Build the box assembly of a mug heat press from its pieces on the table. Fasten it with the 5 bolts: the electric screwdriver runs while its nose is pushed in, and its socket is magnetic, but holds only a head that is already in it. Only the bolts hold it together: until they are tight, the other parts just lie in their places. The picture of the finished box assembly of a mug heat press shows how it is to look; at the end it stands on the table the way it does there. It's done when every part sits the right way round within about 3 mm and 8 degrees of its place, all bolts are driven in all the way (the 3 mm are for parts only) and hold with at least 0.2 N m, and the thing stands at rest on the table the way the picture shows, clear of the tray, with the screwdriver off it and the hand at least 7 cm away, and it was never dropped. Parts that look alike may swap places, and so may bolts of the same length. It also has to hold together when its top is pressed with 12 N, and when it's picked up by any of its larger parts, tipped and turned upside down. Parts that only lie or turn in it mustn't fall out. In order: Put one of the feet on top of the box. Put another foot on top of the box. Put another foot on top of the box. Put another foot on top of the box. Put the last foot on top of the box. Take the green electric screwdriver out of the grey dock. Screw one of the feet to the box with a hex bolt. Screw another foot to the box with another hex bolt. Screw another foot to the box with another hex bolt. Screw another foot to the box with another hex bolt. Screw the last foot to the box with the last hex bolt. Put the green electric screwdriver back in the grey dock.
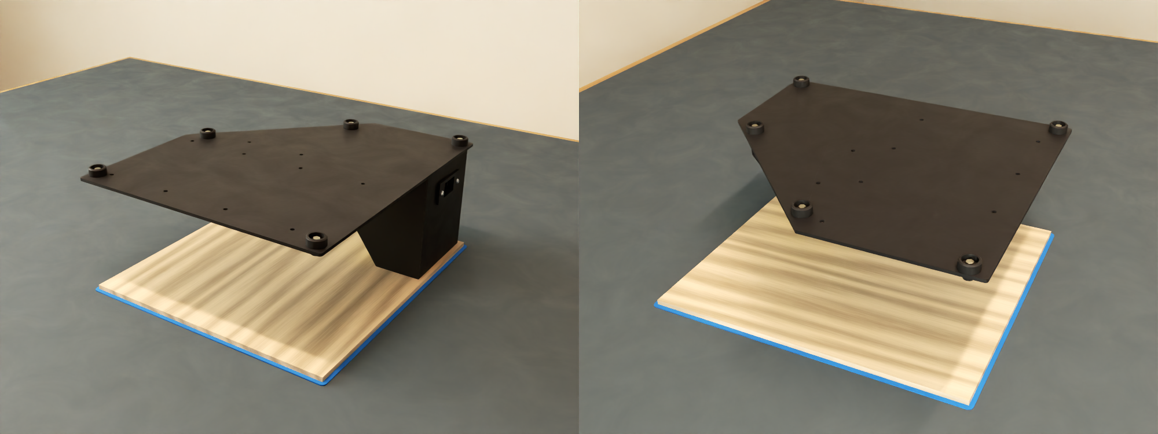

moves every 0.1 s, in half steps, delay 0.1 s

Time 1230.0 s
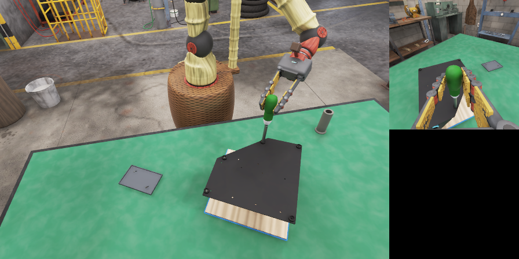C545 R556617394441547434425499566035e530521490

hold
hold
hold
hold
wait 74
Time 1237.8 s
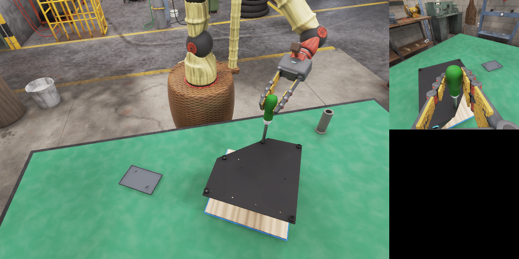C545 R556617394441547434425499566035e530521490

hold
hold
hold
hold
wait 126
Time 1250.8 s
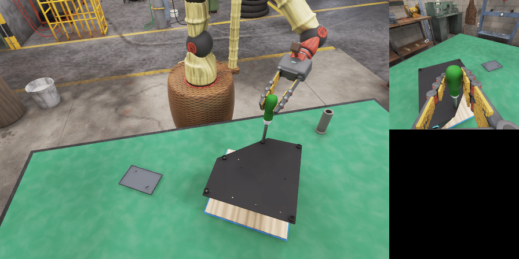C545 R556617394441547434425499566035e530521490

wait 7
R496502503
R496498503
R496492503
R498484504
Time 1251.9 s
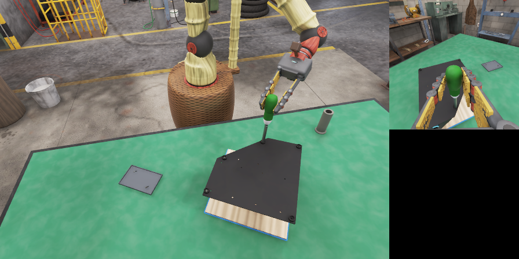C545 R556617394441547434425499566035e529520490

R495476502501500498500
R486464497502500496500
R468458492505502496500
R447462485506506494500
